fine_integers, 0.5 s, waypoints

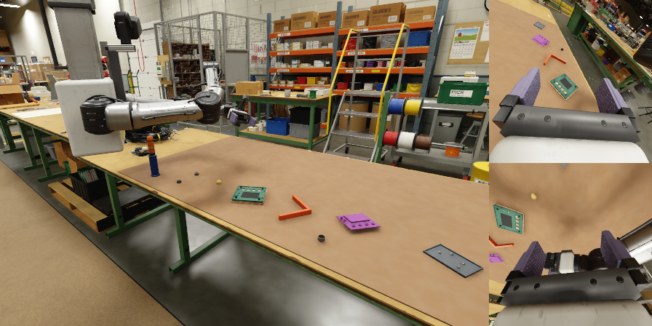R 513 43 345, 0 0 -100, 0 100 0, 94. L 635 -65 281, 5 -99 -13, -95 -9 30, 94. Base. Camera 170 -1258 537, 34 88 -35, 93 -37 -2
51262,4314,34547,3,-31382,24,9400,63545,-6460,28108,14766,-10263,9674,9400,0,0,0

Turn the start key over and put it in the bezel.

51250,4323,34542,4,-31381,16,9400,55866,-10951,19330,11797,-16419,7520,9400,-5,5,4
